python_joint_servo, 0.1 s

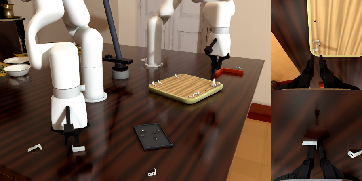R joints 60 -23 -123 138 -35 35 12, 262 -697 34, 0 0 -100, -75 -66 0, 13. L joints 162 -37 -119 103 -37 62 -50, 530 35 136, 1 0 -100, -96 28 -1, 14. Camera 766 -1201 454, -45 82 -35, 88 48 0
right.servo_j([1.044, -0.401, -2.154, 2.401, -0.604, 0.602, 0.217])
right.gripper.move(0.013)
left.servo_j([2.828, -0.650, -2.076, 1.793, -0.649, 1.089, -0.876])
left.gripper.move(0.014)

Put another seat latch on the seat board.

right.servo_j([1.059, -0.411, -2.173, 2.400, -0.622, 0.594, 0.234])
left.servo_j([2.831, -0.652, -2.079, 1.789, -0.649, 1.092, -0.876])
